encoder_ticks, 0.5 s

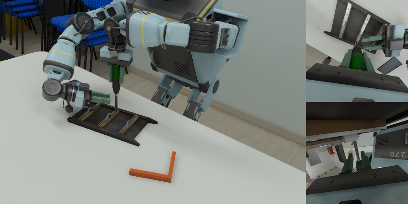R joints 120 1 -145 47 -158 -98 49, 482 -1 836, -75 62 -21, -64 -77 0, 24. L joints 135 17 -98 102 103 -84 108, 458 24 921, -1 0 -100, 43 -90 -1, 31. Torso joints 348. Base. Camera 1242 784 1461, -70 -51 -50, -63 77 8
3416,2063,400,2581,247,933,2606,24,3588,2245,933,3204,3221,1092,3279,31,348,0,0,2048

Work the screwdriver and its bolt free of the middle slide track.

3413,2062,400,2576,247,929,2607,24,3578,2236,929,3194,3201,1107,3279,0,348,0,0,2048
